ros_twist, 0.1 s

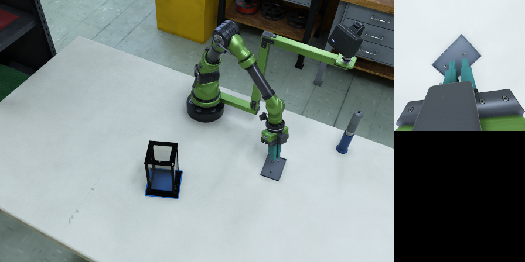R 165 381 78, 22 23 -95, 87 -49 9, 11. Camera 1149 536 1326, -58 -29 -76, -46 89 1

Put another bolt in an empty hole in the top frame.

twist: {linear: {x: -0.103, y: 0.058, z: -0.100}, angular: {x: 0.09, y: 0.24, z: 0.59}}
gripper: {position: 0.011}
